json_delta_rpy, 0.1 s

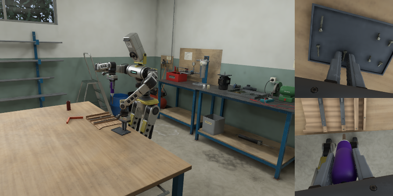R 324 -44 307, 1 0 -100, 17 -98 0, 34. L 384 296 15, 0 0 -100, 19 -98 0, 11. Base. Camera 1187 1719 708, -57 -78 -25, -81 58 3

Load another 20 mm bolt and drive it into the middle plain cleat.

{"right": {"grip": 0.22}, "left": {"grip": 0.00}}
